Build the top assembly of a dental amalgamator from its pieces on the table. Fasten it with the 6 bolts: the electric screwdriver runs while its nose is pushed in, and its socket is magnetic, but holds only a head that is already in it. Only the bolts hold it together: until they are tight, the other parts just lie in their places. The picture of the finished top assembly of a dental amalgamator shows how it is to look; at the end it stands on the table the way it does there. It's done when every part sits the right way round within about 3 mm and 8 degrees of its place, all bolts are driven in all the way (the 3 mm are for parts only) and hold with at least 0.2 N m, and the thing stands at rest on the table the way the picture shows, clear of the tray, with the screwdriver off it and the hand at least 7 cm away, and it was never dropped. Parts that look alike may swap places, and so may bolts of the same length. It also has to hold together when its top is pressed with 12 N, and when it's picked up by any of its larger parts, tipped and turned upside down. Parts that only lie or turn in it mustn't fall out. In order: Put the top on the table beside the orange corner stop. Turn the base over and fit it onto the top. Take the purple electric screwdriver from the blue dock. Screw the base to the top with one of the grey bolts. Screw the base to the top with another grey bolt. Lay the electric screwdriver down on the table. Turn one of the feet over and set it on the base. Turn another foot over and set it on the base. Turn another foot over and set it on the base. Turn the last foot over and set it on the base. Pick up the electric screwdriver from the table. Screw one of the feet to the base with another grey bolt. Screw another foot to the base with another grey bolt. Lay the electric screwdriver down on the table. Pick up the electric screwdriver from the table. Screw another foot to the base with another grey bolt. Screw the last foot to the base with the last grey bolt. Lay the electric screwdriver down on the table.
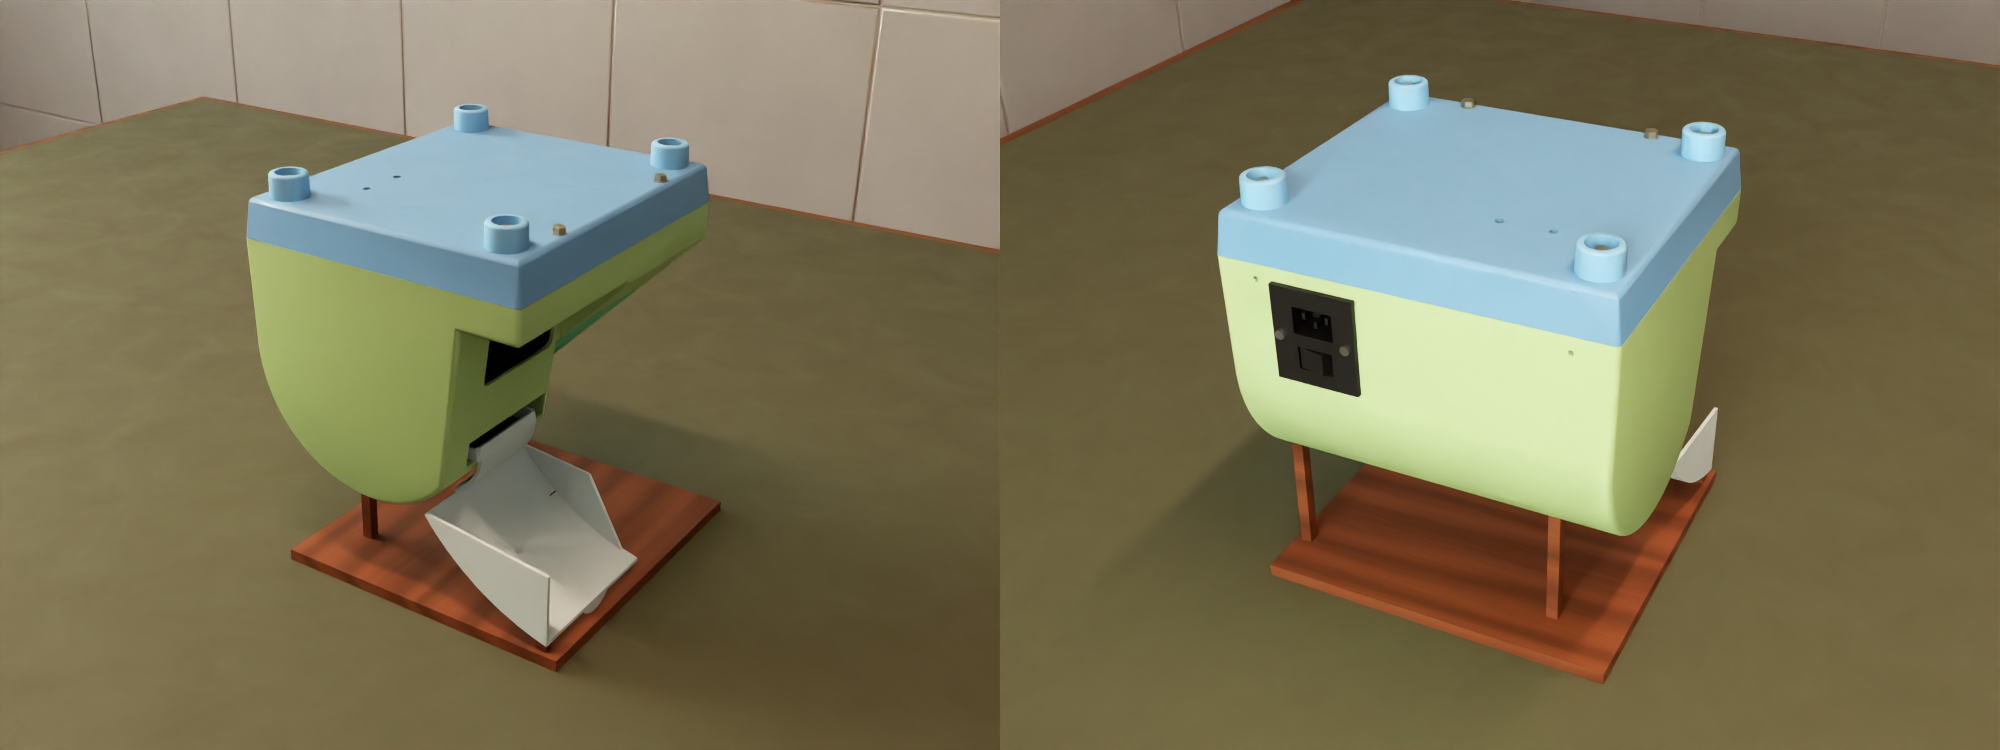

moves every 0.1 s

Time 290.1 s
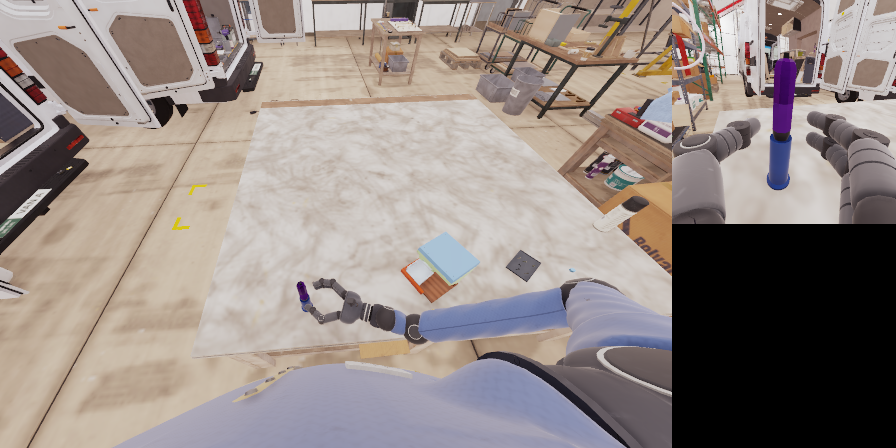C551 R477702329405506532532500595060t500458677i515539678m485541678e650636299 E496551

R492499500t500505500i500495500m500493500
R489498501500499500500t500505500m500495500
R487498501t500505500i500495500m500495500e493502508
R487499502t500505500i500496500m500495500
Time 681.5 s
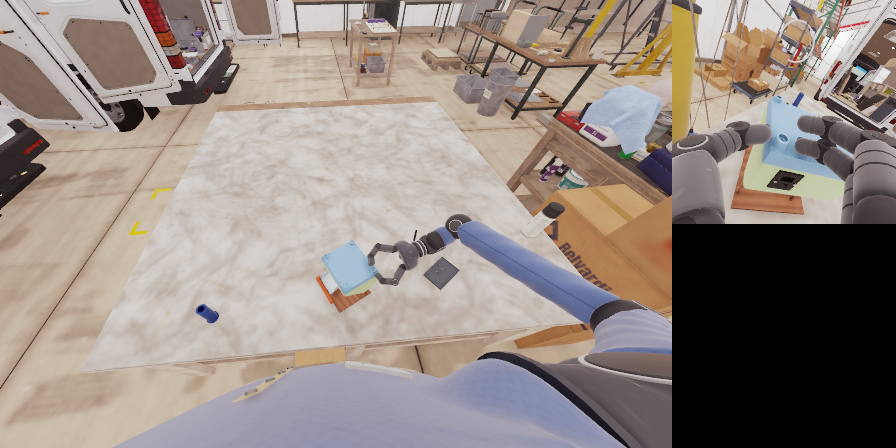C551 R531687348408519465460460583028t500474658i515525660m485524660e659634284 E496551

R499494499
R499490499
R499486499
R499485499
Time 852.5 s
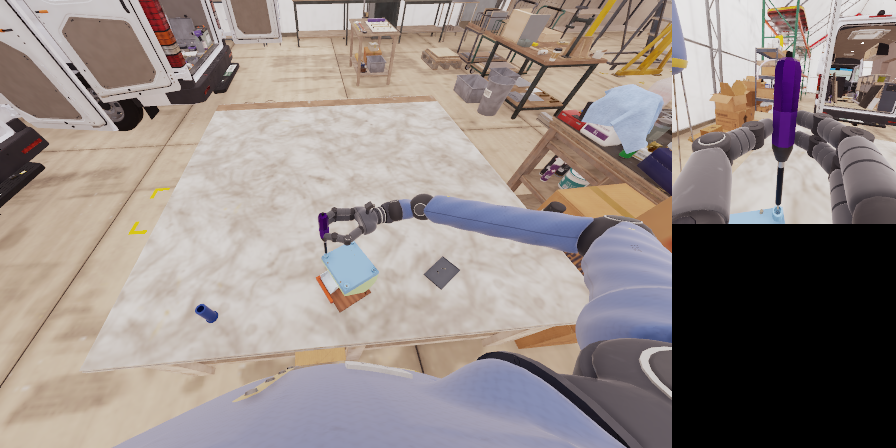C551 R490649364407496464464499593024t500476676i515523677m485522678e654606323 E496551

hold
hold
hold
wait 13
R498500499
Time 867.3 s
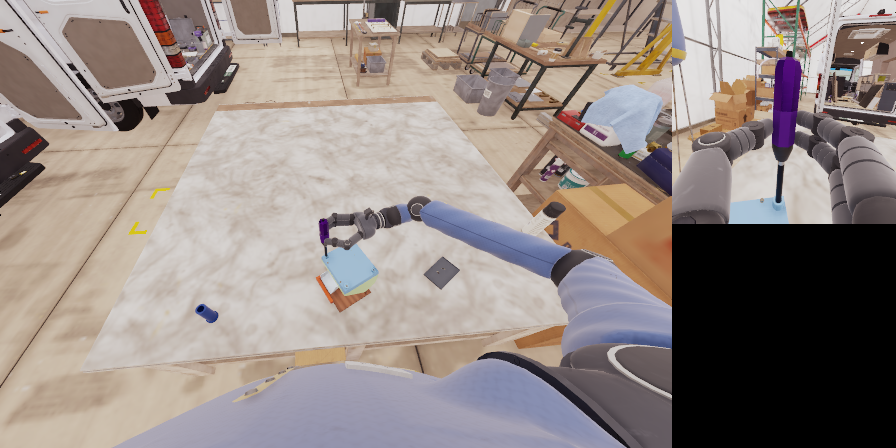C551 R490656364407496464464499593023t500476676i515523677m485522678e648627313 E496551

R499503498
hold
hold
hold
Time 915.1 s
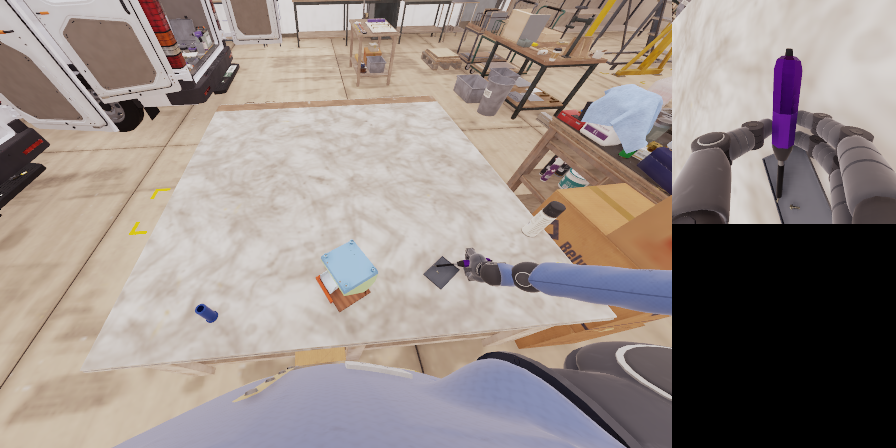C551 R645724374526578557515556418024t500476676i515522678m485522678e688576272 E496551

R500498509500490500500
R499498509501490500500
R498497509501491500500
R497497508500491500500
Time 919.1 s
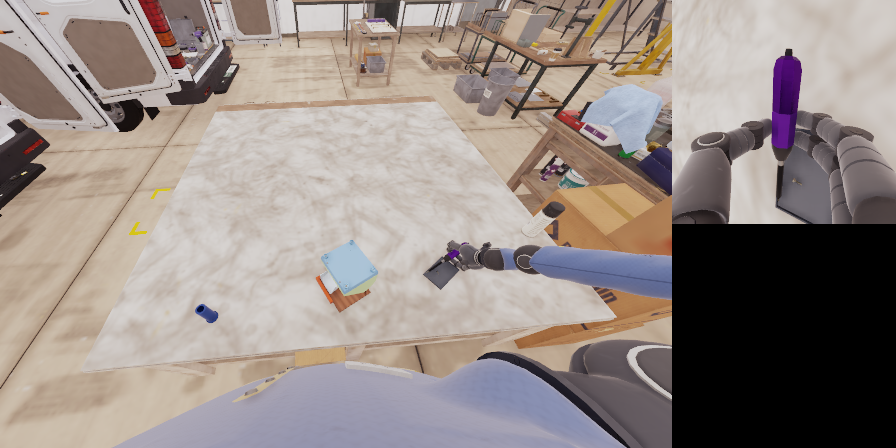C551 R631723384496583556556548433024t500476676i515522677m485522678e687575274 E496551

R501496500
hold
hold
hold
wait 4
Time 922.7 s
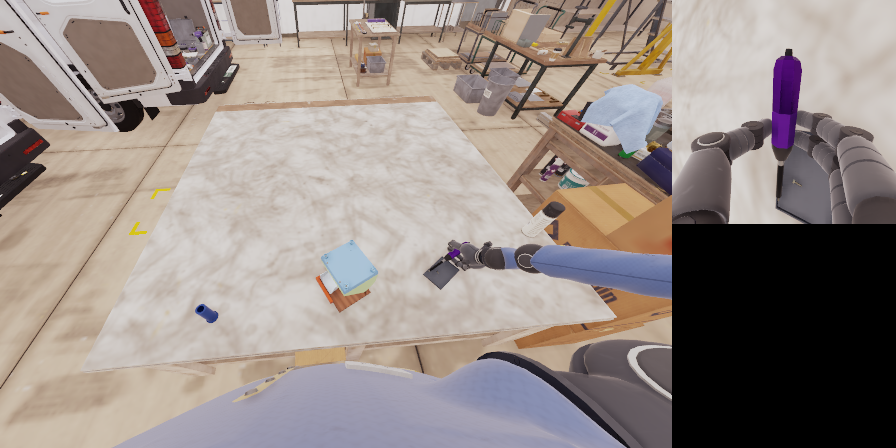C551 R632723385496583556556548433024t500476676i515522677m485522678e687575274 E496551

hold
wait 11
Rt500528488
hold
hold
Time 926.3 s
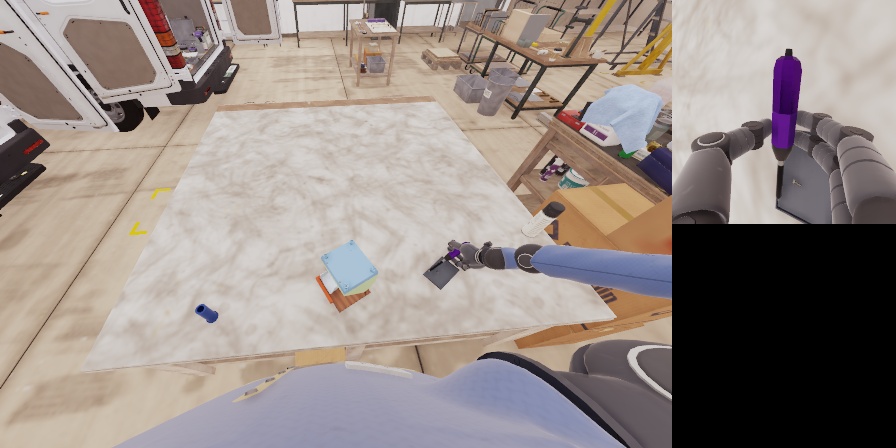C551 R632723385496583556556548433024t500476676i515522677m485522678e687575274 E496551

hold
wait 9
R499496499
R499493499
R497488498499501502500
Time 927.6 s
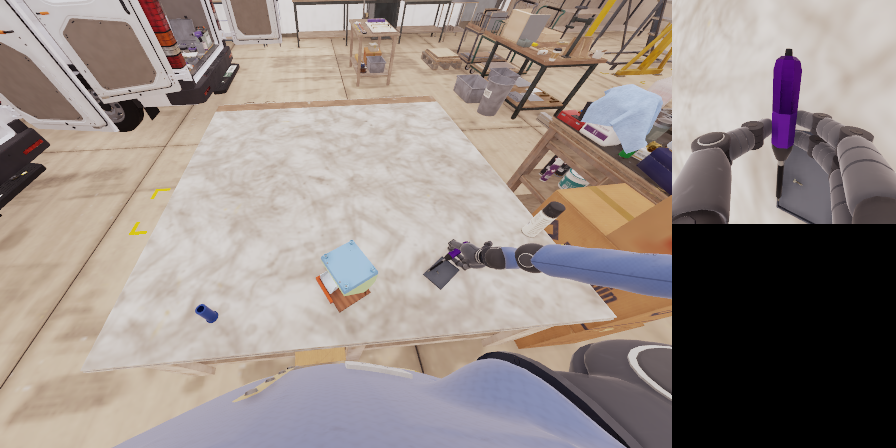C551 R632722385496583556556548433024t500476676i515522677m485522678e688574274 E496551

R495483496499503505500
R490480495498505509500
R486477495496508513500
R483476494494511517500
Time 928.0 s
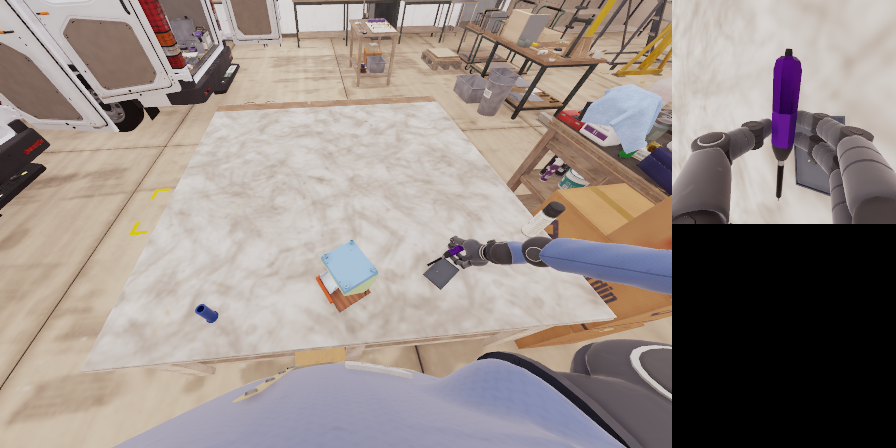C551 R627714383489584553542552426024t500476676i515522677m485522678e689570271 E496551

R479476493492513521500
R476478491490514523500i500477491
R476478491489515523500
R475478491487515523500
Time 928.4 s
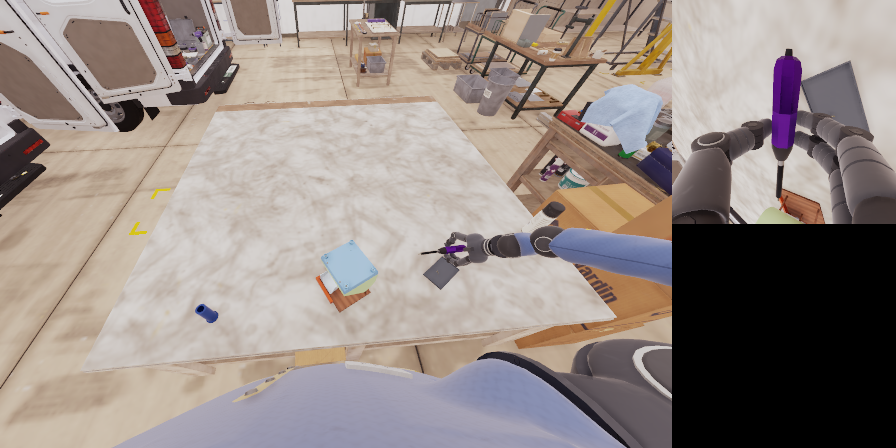C551 R618705379471584545507549413024t500476676i515522677m485522678e690566267 E496551

R474478491486514523500
R474478491485514521500
R475478491483514520500
R475478492482514519500
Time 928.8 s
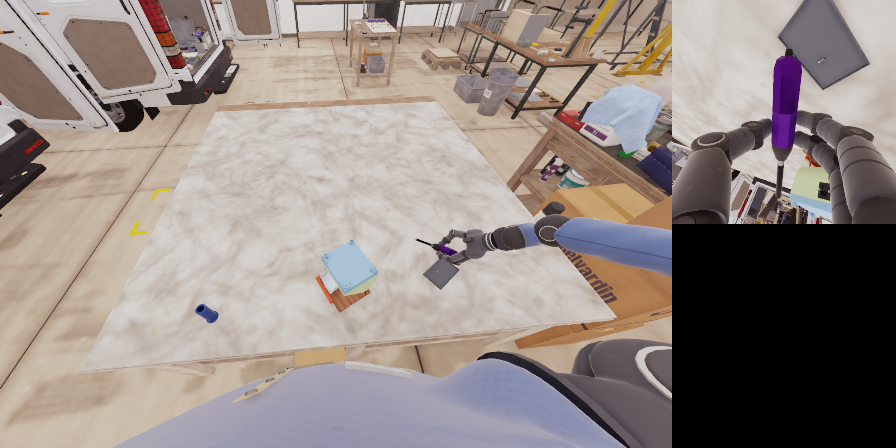C551 R607697376454582535476526406024t500476676i515522677m485522678e690564267 E496551

R475479491481514518500
R475478490479514518500
R475478490478513517500
R475479491477513515500
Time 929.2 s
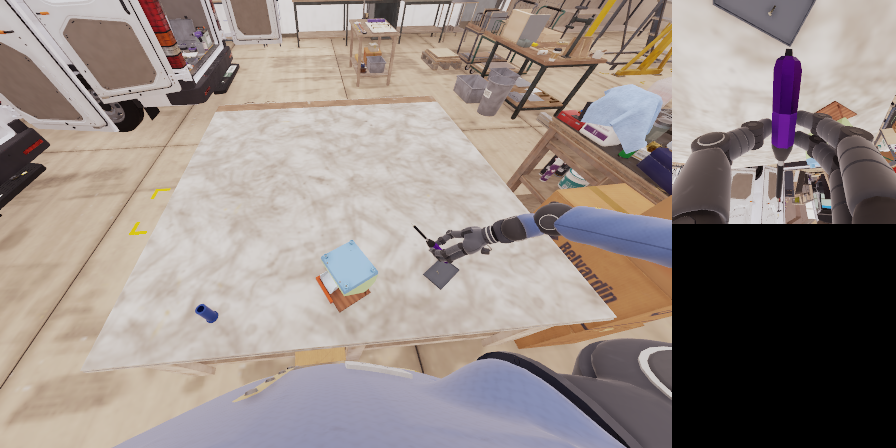C551 R596688372440577521455489412024t500476676i515522677m485522678e690564268 E496551

R474479491477512514500
R474479491476512513500
R475479491475511512500e496504515
R475479491474511511500
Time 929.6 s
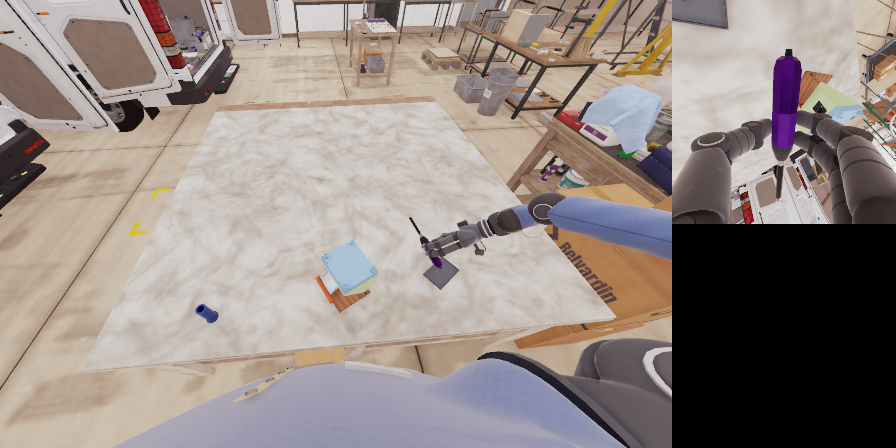C551 R585681368429570507446452431024t500476676i515522677m485522678e689567272 E496551

R475480491474510510500
R475481491473509509500
R475481492472509508500
R474481492472508506500
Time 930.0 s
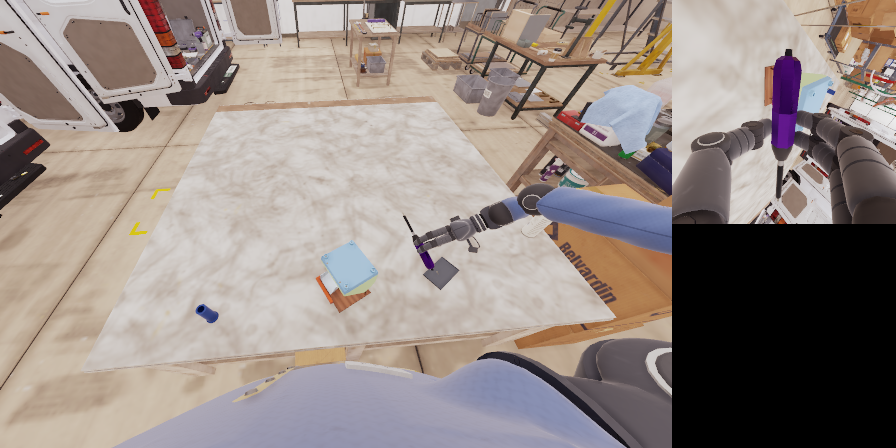C551 R575673364421560492446424465024t500476676i515522677m485522678e687570279 E496551

R476481492472508505500e493508520
R476481492471507504500
R476481492471506503500
R475481492471505502500
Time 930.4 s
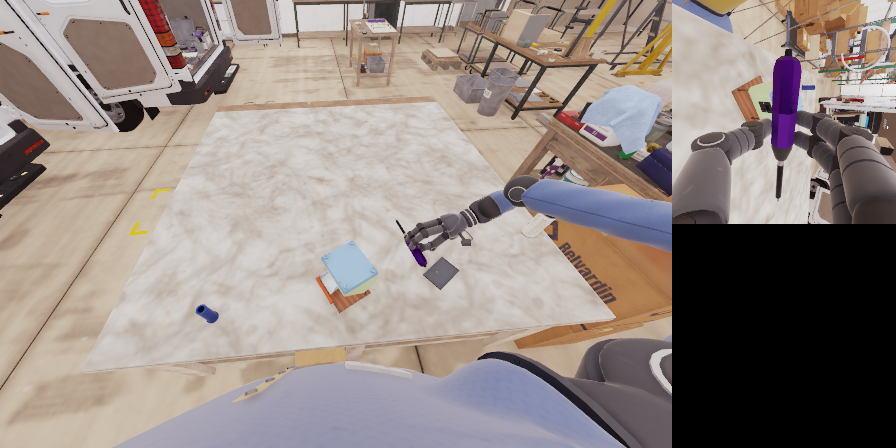C551 R565666361416549478448415506024t500476676i515522677m485522678e684574286 E496551

R475481492471505501500
R475481492471504500500e490511522
R476481492471503500500
R476481492471502499500
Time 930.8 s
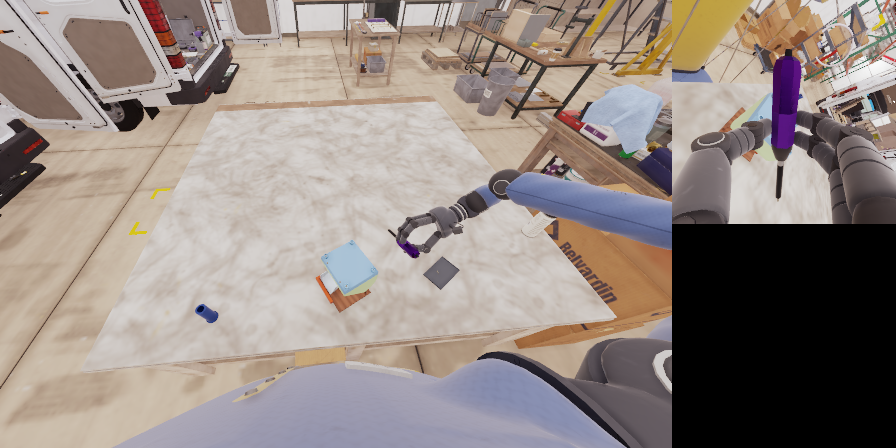C551 R555657357414537464450426544024t500476676i515522677m485522678e681578294 E496551

R475481491470502497500
R475481491470501496500
R476481491471500496500e487512521
R475481492471499495500
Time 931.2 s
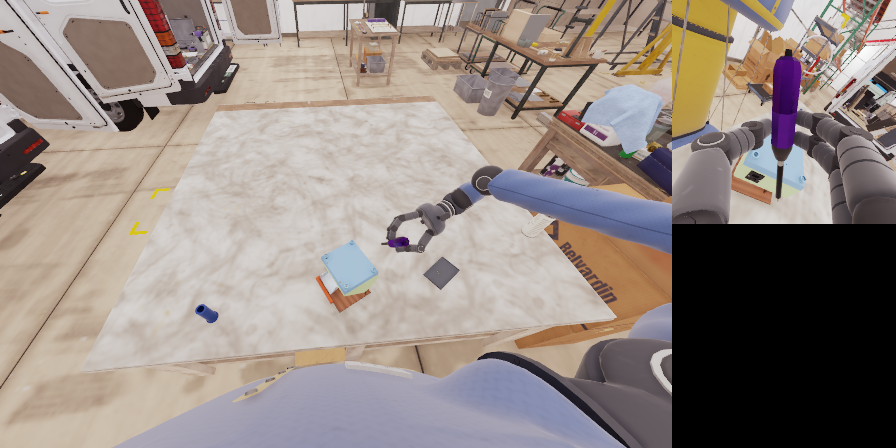C551 R545649354415523452447455572024t500476676i515522677m485522678e676583302 E496551

R476482491472498494500t500528487
R477485491474498494500
R480489492476498494500
R484495494481498495500
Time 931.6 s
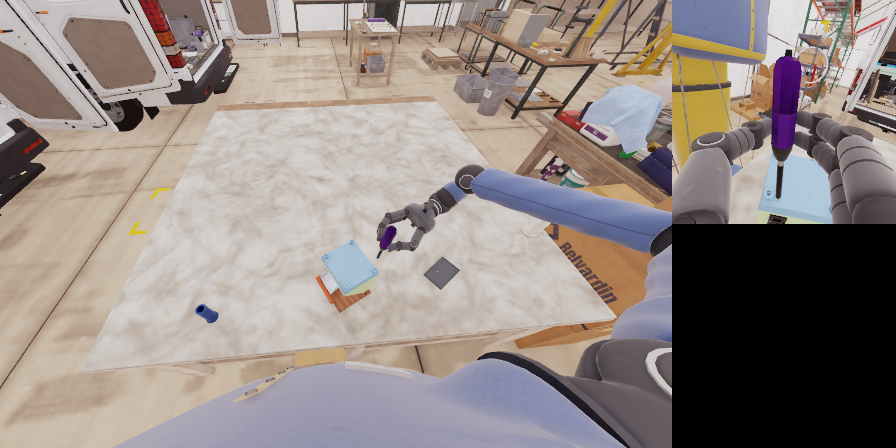C551 R536644351418511443442489581024t500476676i515522677m485522678e670590309 E496551

R487502495486498497500
R491507496491499498500
R494510497
R498509498499500500500
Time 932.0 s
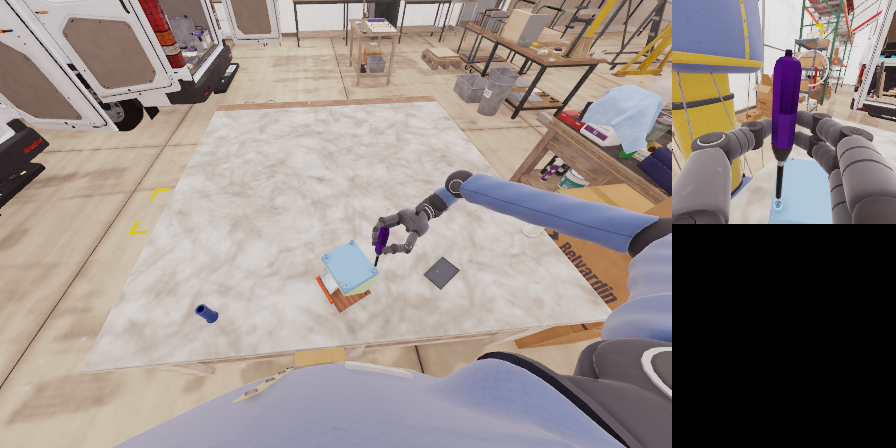C551 R534647350419506441441500581024t500476676i515522677m485522678e666595312 E496551

R499506498
hold
hold
R499498499
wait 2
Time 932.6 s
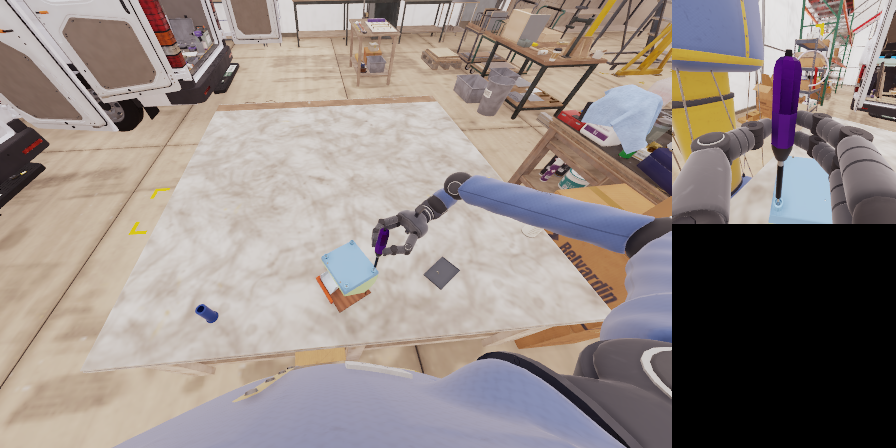C551 R534649350419506441441499581024t500476676i515522677m485522678e666596313 E496551

hold
hold
hold
hold
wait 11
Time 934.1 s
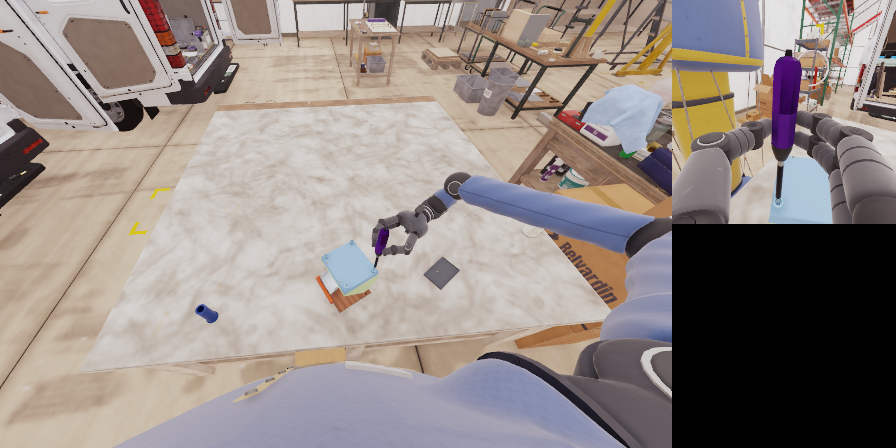C551 R534649350419506441441499581024t500476676i515522677m485522678e666596313 E496551

hold
hold
hold
hold
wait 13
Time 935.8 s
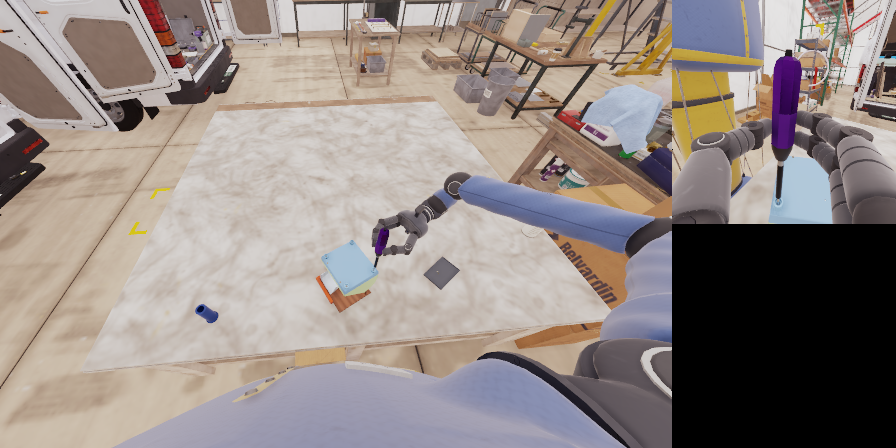C551 R534649350419506441441499581024t500476676i515522677m485522678e666596313 E496551

hold
hold
hold
hold
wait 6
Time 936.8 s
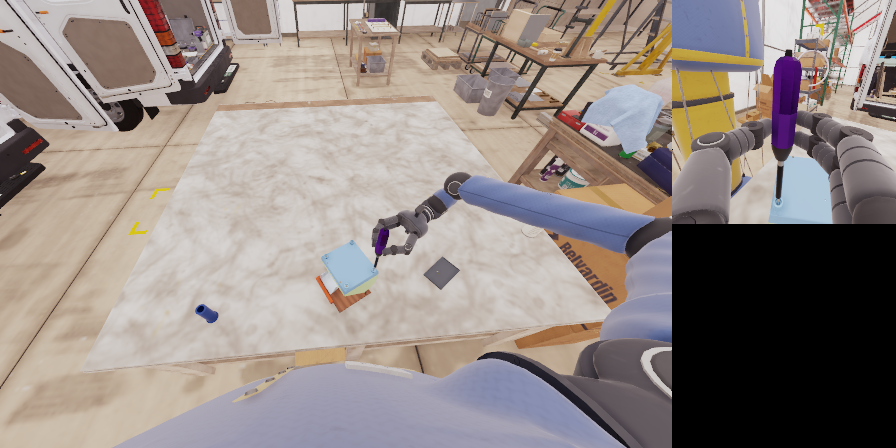C551 R534649350419506441441499581024t500476676i515522677m485522678e666596313 E496551

hold
hold
hold
hold
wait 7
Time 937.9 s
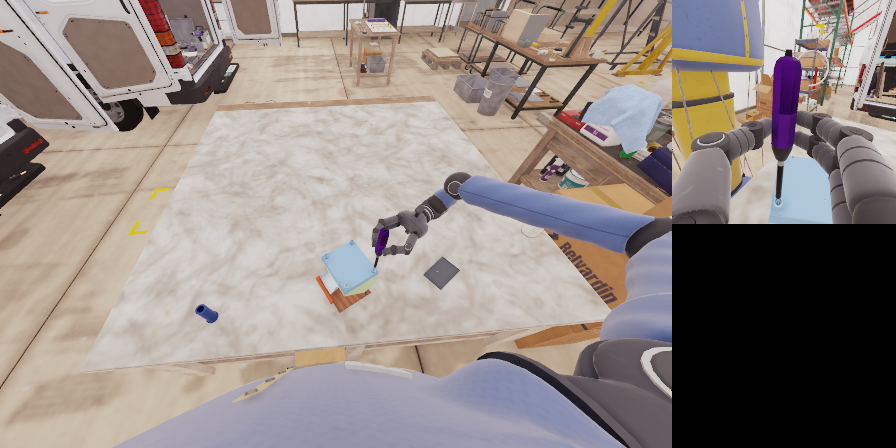C551 R534649350419506441441499581024t500476676i515522677m485522678e666596313 E496551

hold
Rt500529487
hold
R498500498
R498501498
R497502498
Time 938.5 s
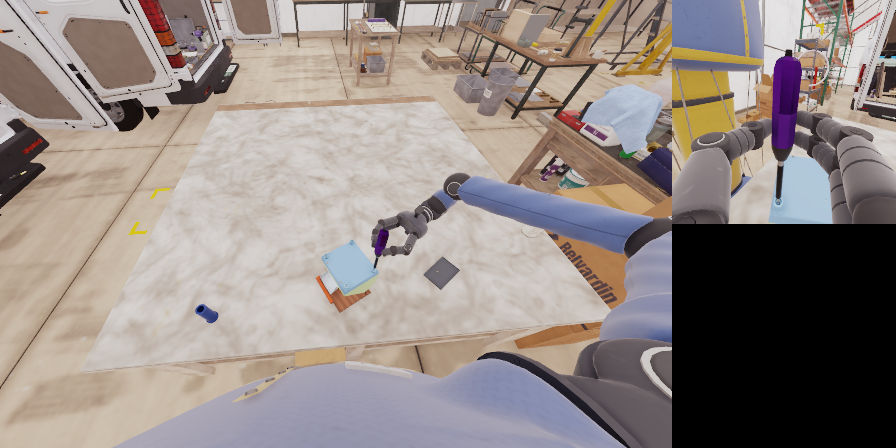C551 R534650350419506441441499581024t500476676i515522677m485522678e665596313 E496551

R497502498
R497502498
R498501499
R499501499
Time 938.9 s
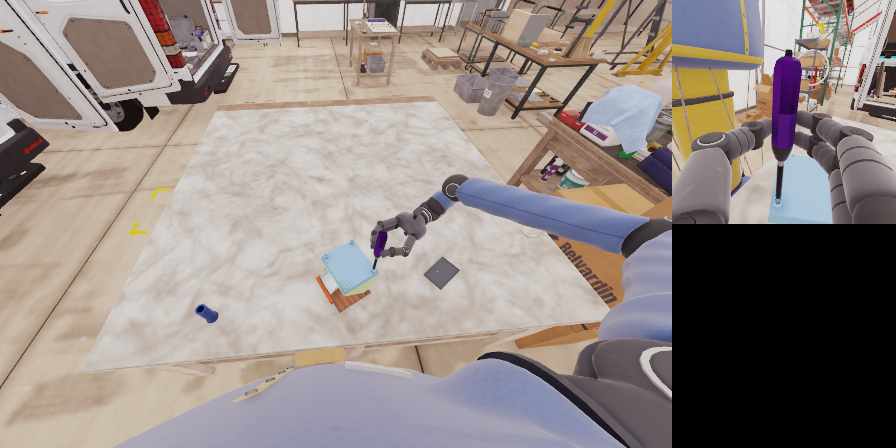C551 R533651350419506441441499581024t500476676i515522677m485522678e665597313 E496551

hold
R499500499
hold
R499500498
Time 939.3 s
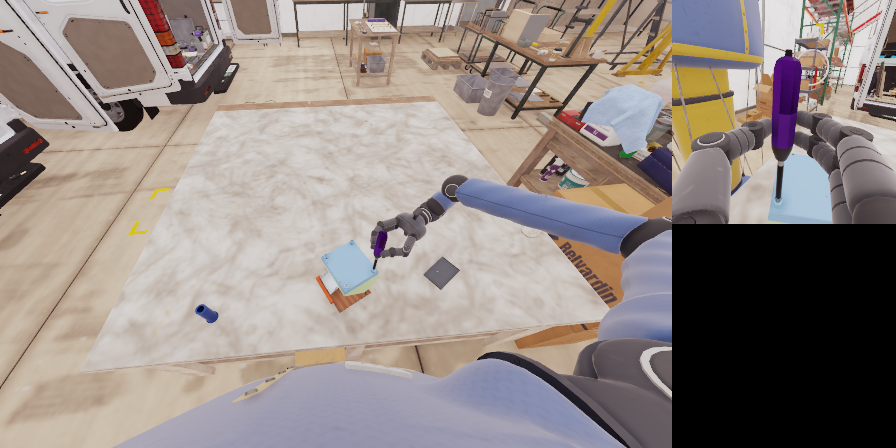C551 R533652350419506441441499581024t500476676i515522677m485522678e665597314 E496551

R499500498
hold
R499500499
R499501499
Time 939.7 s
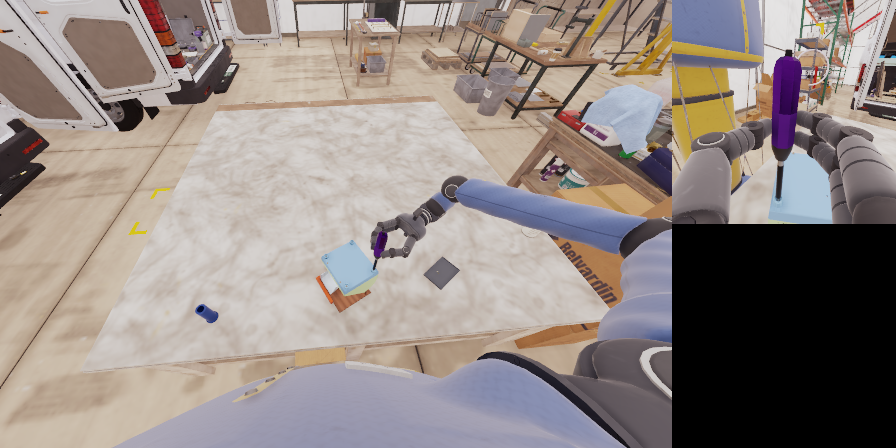C551 R533653350419506441441499581024t500476676i515522677m485522678e665597314 E496551

hold
R499500499i500478492e500496504
R499500499
R499500498m500476489
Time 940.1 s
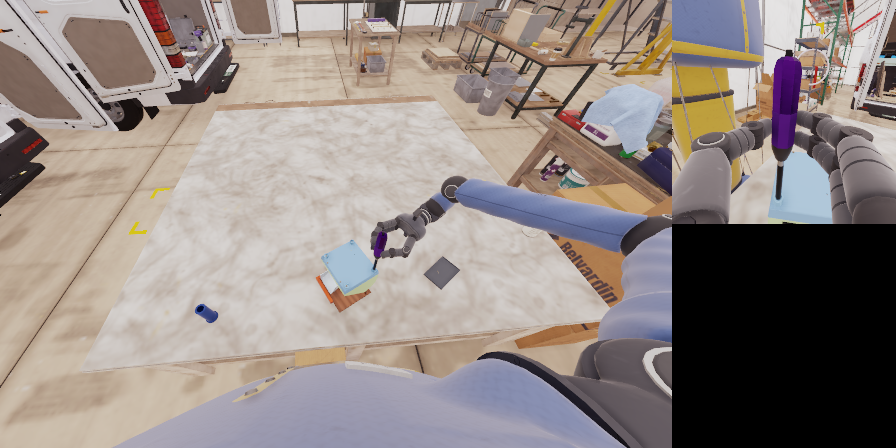C551 R533653350419506441441499581024t500476676i515522678m485522678e665596314 E496551

R498500498
hold
R499498499
Rm500476490
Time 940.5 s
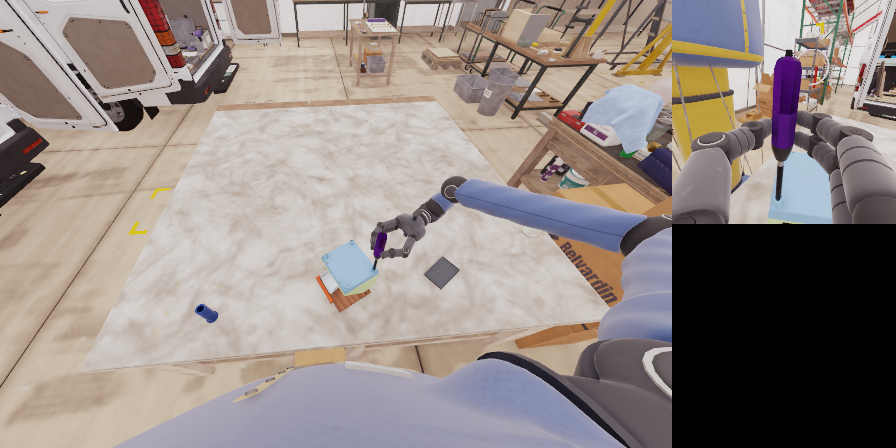C551 R533653350419506441441499581024t500476676i515522678m485522677e665596315 E496551

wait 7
R499499499i500477491
hold
hold
R498499498
hold
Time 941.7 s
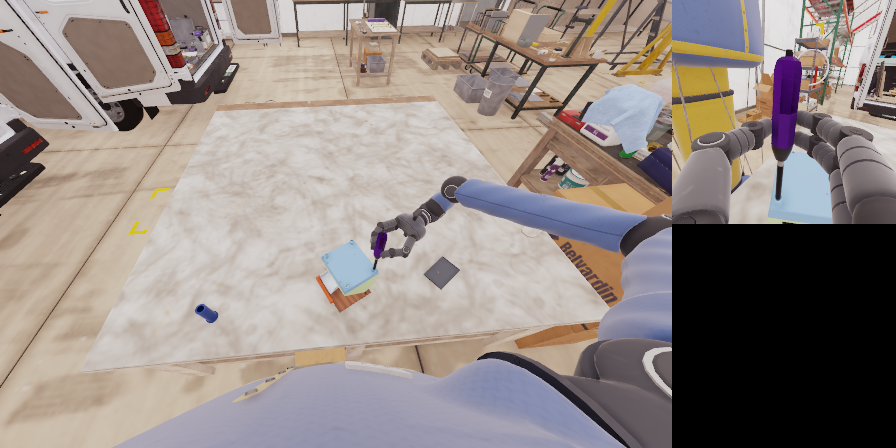C551 R533653350419506441441499581024t500476676i515522678m485522677e665596315 E496551

hold
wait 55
R498498498
R497498498
hold
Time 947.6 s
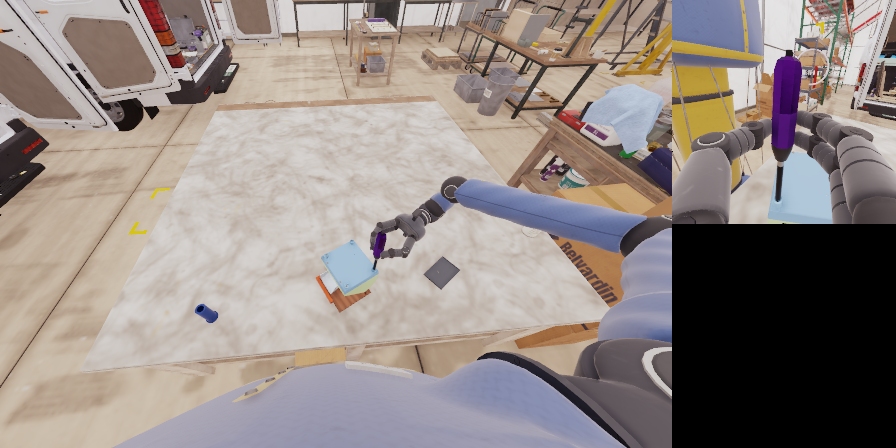C551 R533653350419506441441499581024t500476676i515522678m485522677e664597314 E496551

R498499498
hold
R498498498
hold
R498499498
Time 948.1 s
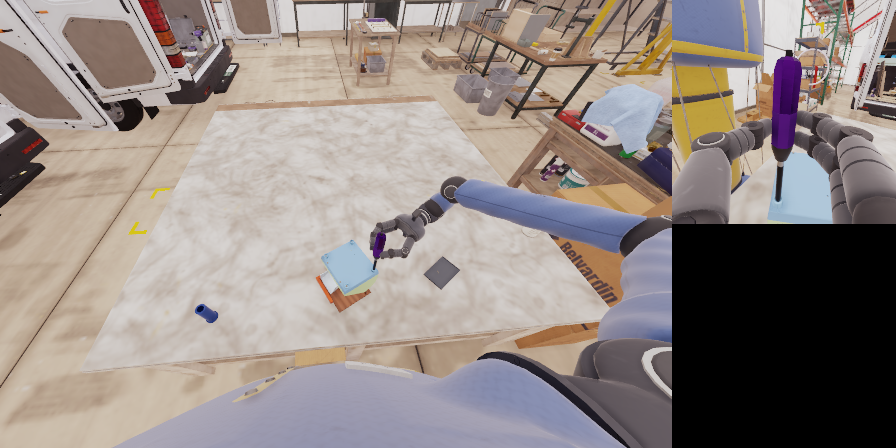C551 R533653349419506441441499581024t500476676i515522678m485522677e664597314 E496551

R499499499
R500499500
R501499500
R501499500
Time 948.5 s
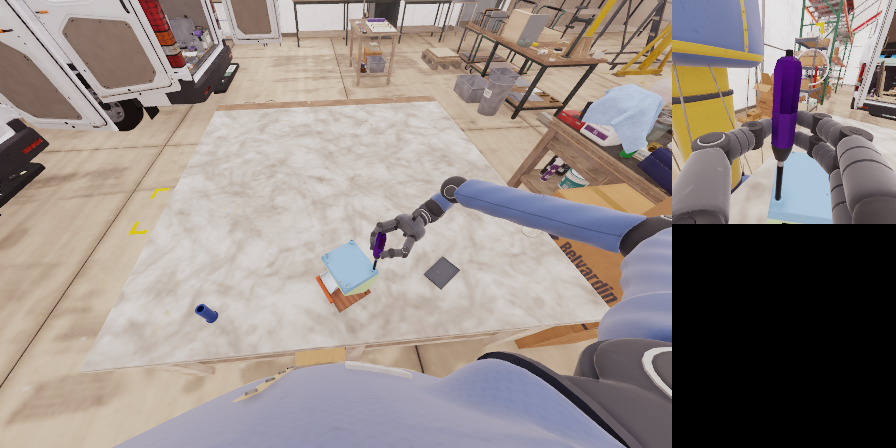C551 R533653350419506441441499581024t500476676i515522678m485522677e664597315 E496551

R501499499
hold
hold
hold
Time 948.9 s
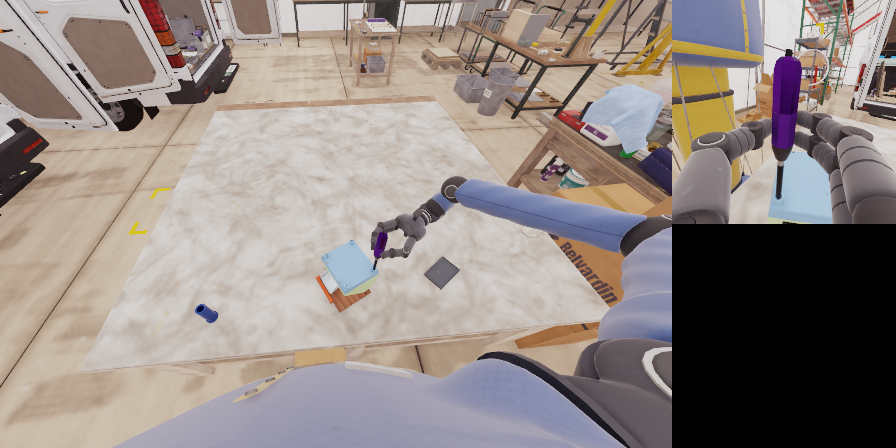C551 R533653350419506441441499581024t500476676i515522678m485522677e665596314 E496551

Re492529493
hold
hold
hold
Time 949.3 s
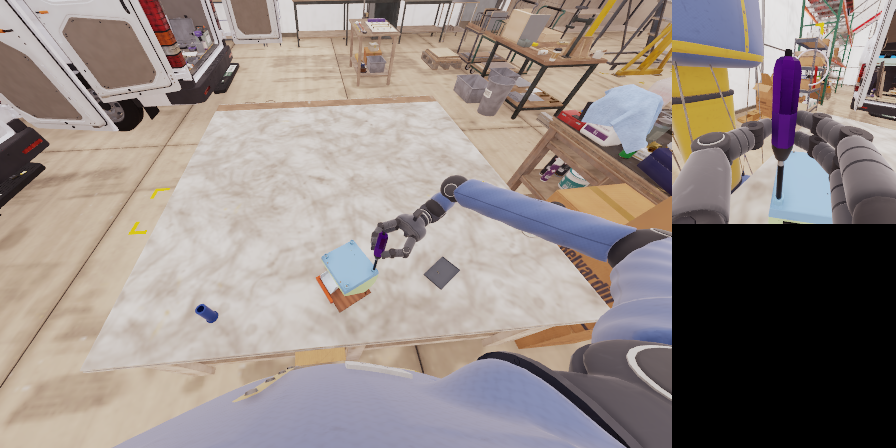C551 R534654350419506441441499581024t500476676i515522678m485522677e663604312 E496551

hold
hold
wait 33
Rm500477491
Rt500529486
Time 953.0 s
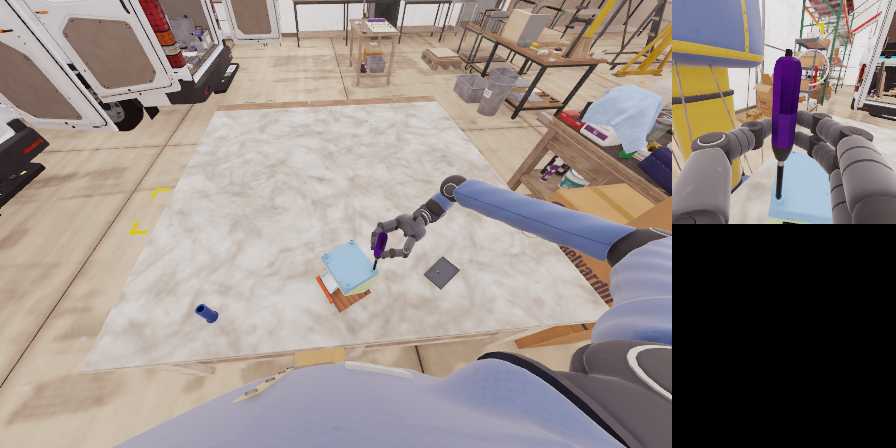C551 R534654350419506441441499581024t500476676i515522678m485522678e663604312 E496551

hold
hold
hold
Rm500476490
hold
Rt500528487
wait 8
R499500499
hold
hold
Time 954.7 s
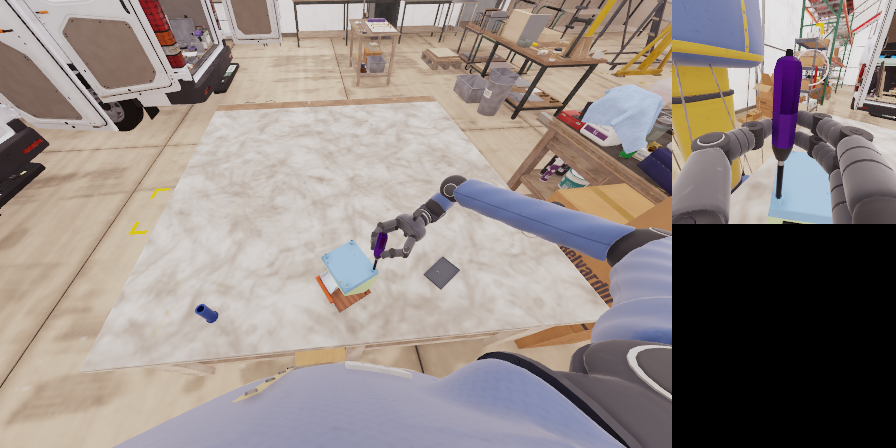C551 R534654350419506441441499581024t500476676i515522678m485522678e663604312 E496551

R498500498
R498501498
hold
R499500499
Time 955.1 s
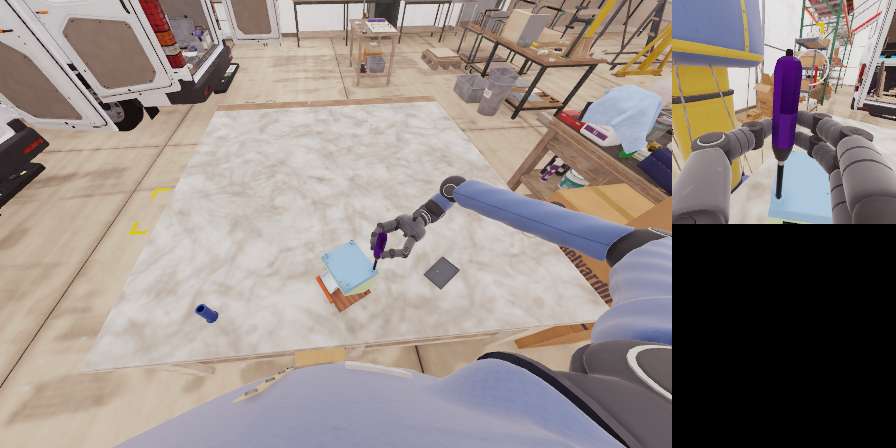C551 R533654350419506441441499581024t500476676i515522678m485522678e663604312 E496551

hold
R499500499
hold
R499501498
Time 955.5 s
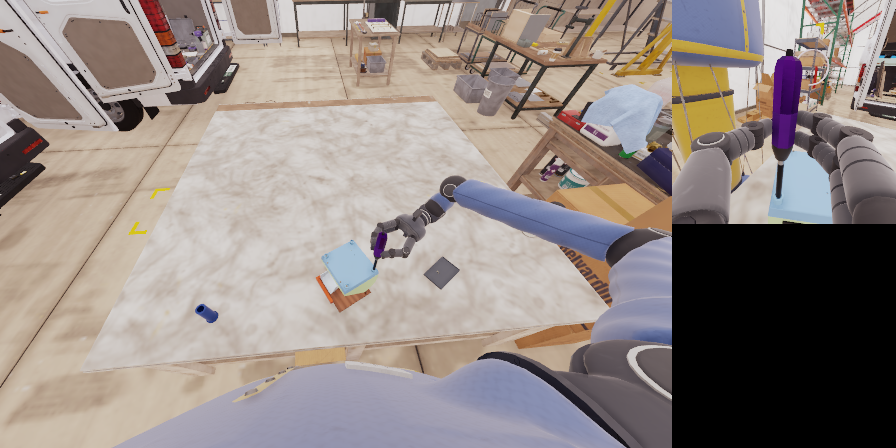C551 R533654350419506441441499581024t500476676i515522678m485522678e663604312 E496551

hold
R499500499
R499500499
hold
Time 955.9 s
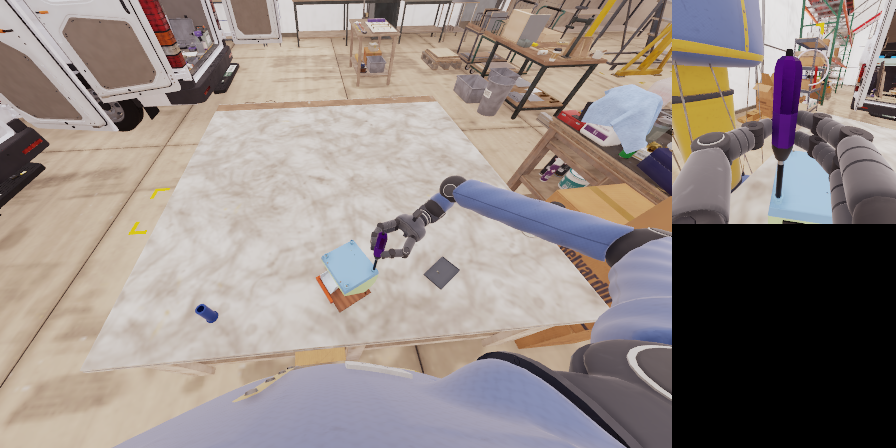C551 R534654350419506441441499581024t500476676i515522678m485522678e662604312 E496551

hold
hold
hold
R499501499
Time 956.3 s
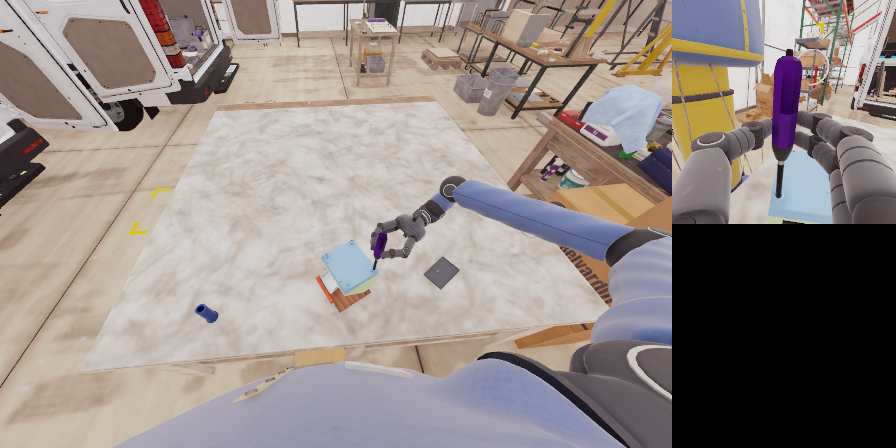C551 R534654350419506441441499581024t500476676i515522678m485522678e662604312 E496551

hold
R499500498
hold
hold
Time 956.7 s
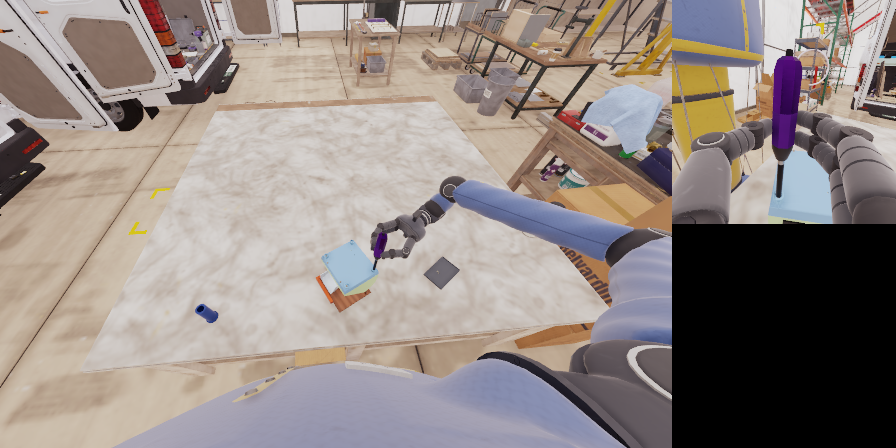C551 R534655350419506441441499581024t500476676i515522678m485522678e662604312 E496551

hold
hold
hold
hold
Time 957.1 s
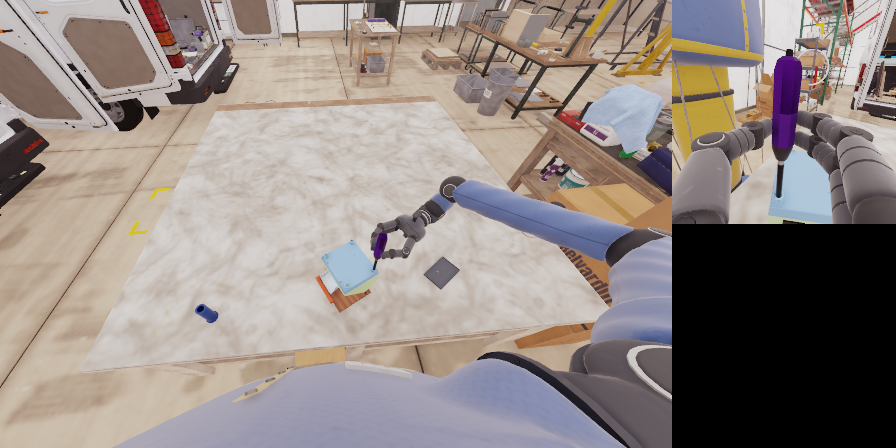C551 R534655350419506441441499581024t500476676i515522678m485522678e662604312 E496551

hold
Re487538490
hold
R499501497
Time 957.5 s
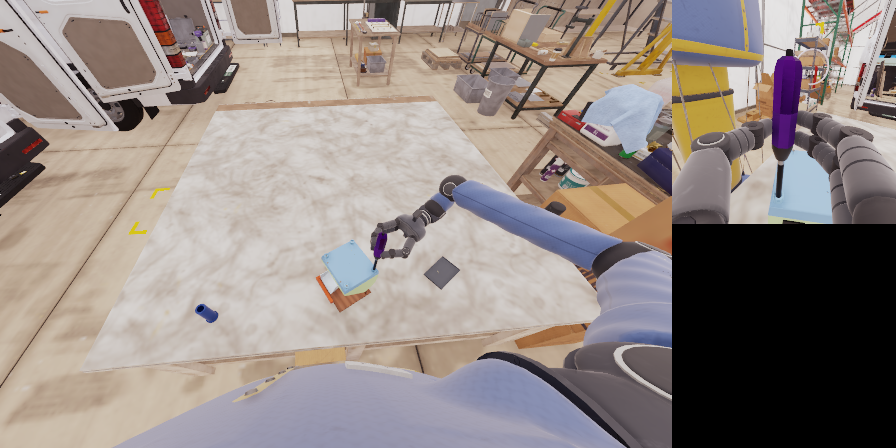C551 R534654350419506441441499581024t500476676i515522678m485522678e660613310 E496551

R499501499
R499502499
hold
hold
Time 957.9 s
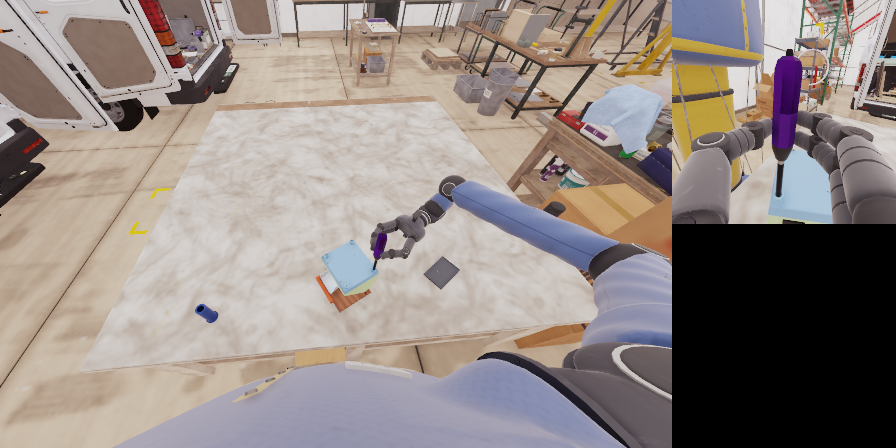C551 R534655350419506441441499581024t500476676i515522678m485522678e659614309 E496551

R499501498
R499502498
hold
R499501499
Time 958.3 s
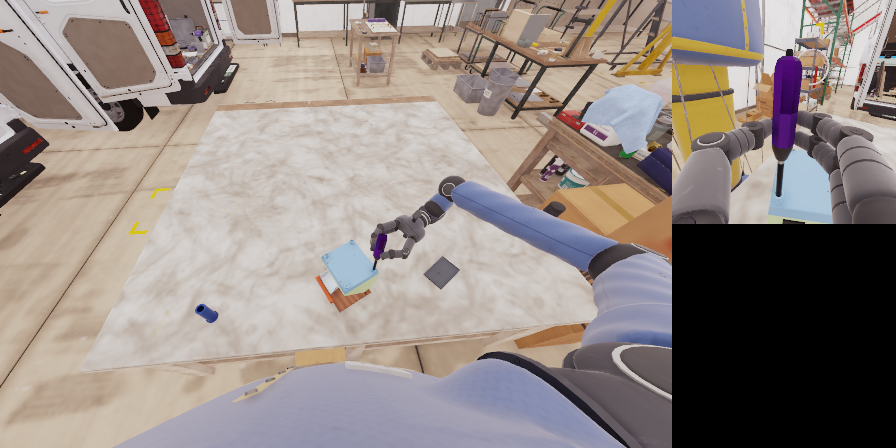C551 R533655350419506441441499581024t500476676i515522678m485522678e659614309 E496551

R499501499
hold
R499502498
hold
